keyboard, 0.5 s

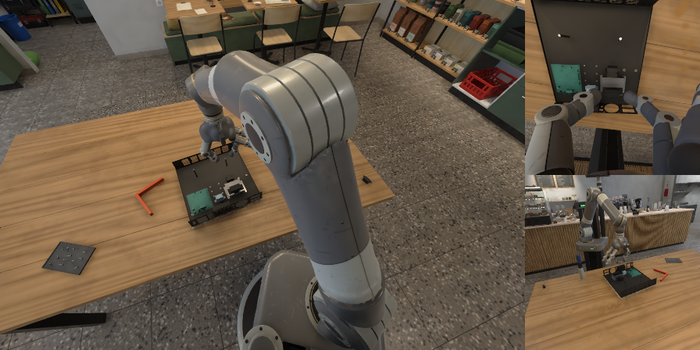R -146 588 488, 0 100 0, 91 0 42, 36, tips 0 -30 176, 30 125 157, 0 29 178, -30 125 156. Base. Head 12 56. Camera 792, 0 83 56, 100 0 0

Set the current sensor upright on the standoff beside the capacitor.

> d29 r84 w5 e4
